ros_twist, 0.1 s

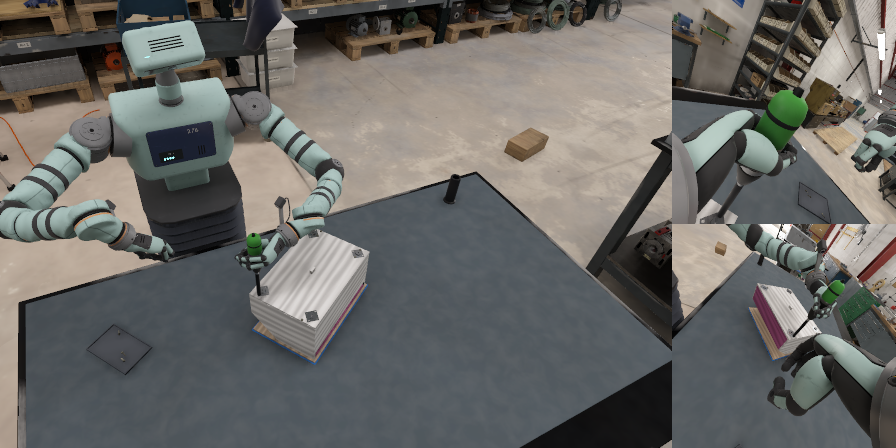R 468 -151 297, -23 -1 -97, 36 93 -9, 4, tips 15 27 90, 15 52 91, 6 36 62. L 552 33 309, -33 -91 -26, -94 33 5, 0, tips 13 -34 103, 17 -39 104, 4 -37 101. Base. Camera 1314 -112 1151, -64 34 -69, 42 90 5

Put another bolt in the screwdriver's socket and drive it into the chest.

right_twist: {linear: {x: 0.000, y: 0.000, z: 0.000}, angular: {x: 0.00, y: 0.00, z: 0.00}}
right_gripper: {position: 0.004}
right_thumb: {thumb_x: 0.000, thumb_y: 0.000, thumb_z: 0.000}
right_index: {index_x: 0.000, index_y: 0.000, index_z: 0.000}
right_middle: {middle_x: 0.000, middle_y: 0.000, middle_z: 0.000}
left_twist: {linear: {x: 0.006, y: -0.010, z: -0.013}, angular: {x: 0.00, y: 0.00, z: 0.00}}
left_gripper: {position: 0.000}
left_thumb: {thumb_x: 0.000, thumb_y: 0.000, thumb_z: 0.000}
left_index: {index_x: 0.000, index_y: 0.000, index_z: 0.000}
left_middle: {middle_x: 0.000, middle_y: 0.000, middle_z: 0.000}
cmd_vel: {linear: {x: 0.000, y: 0.000}, angular: {z: 0.00}}
